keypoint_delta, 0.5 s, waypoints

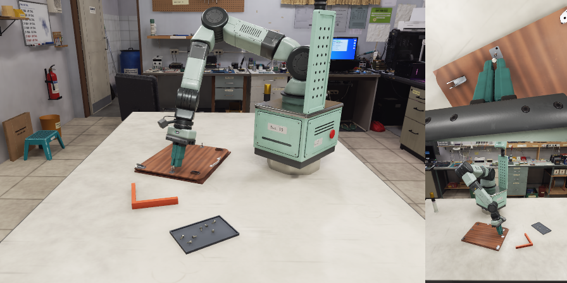R -123 442 1041, -17 95 -24, -81 0 58, 6. Camera 487, 0 33 94, 100 -1 0

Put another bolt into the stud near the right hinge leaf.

R500510499503501498496501503
